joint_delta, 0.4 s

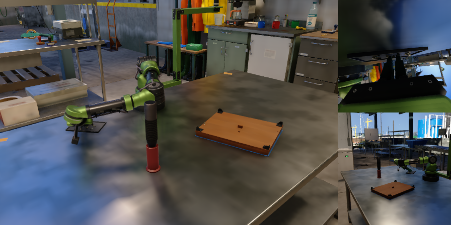R joints 24 97 -84 87 4 113 62, 19 -360 22, -73 40 -55, -48 -88 0, 11. Camera 1079 -730 534, -71 57 -40, 63 78 -2

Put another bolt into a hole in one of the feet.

R499500500501502499500489
